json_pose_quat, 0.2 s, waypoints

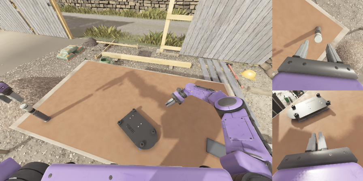R 521 -242 81, -36 76 -53, 90 43 0, 10. L 415 728 272, 0 0 -100, -10 99 0, 60. Base. Camera 127 2 731, 64 1 -77, 2 -100 0
{"right": {"position": [0.521, -0.242, 0.081], "rotation": [0.408, -0.466, -0.741, -0.259], "gripper": 0.010}, "left": {"position": [0.415, 0.728, 0.272], "rotation": [0.003, 0.051, -0.999, 0.002], "gripper": 0.060}, "base": [0.000, 0.000, 0.000]}

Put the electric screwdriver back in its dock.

{"done": true}
